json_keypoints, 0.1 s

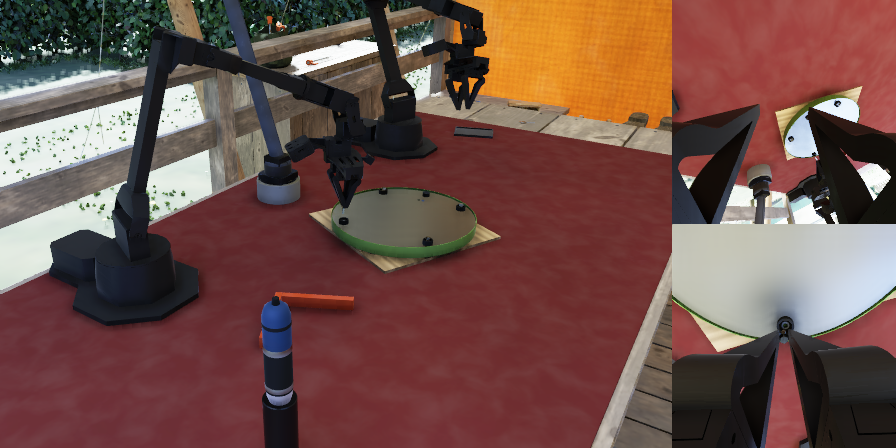R 234 -86 74, 0 0 -100, 75 -66 0, 8. L 297 335 190, 12 -33 -94, 76 -58 30, 44. Camera 879 -1085 589, -50 75 -43, 83 55 0
{"right": {"points": [234.9, -85.9, 193.7, 223.7, -76.7, 73.8, 245.0, -95.1, 73.7]}, "left": {"points": [282.6, 374.4, 302.3, 321.0, 316.1, 199.6, 272.6, 353.3, 180.3]}}

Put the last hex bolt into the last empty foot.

{"right": {"points": [235.5, -86.1, 190.0, 226.1, -78.3, 70.0, 243.8, -93.7, 69.9]}, "left": {"points": [282.7, 374.3, 302.4, 321.1, 316.0, 199.7, 272.7, 353.2, 180.4]}}
